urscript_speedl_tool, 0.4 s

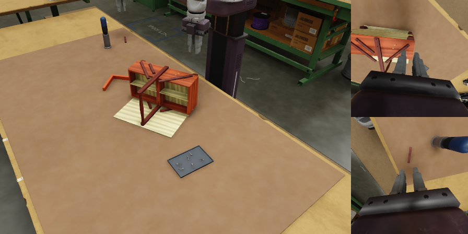R -339 596 1764, 0 100 -1, -86 0 -50, 22. L 76 510 1035, 0 100 0, 85 0 -52, 20. Base. Camera 802, 0 64 77, 100 0 0

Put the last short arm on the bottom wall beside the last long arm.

speedl(in_tool([-0.052, -0.014, 0.212, 0.01, 0.00, 0.60]), a=5) # right
rq_move(194) # right
speedl(in_tool([0.000, -0.001, 0.000, 0.00, 0.00, 0.00]), a=5) # left
rq_move(200) # left
set_base([0.000, 0.000, 0.000])
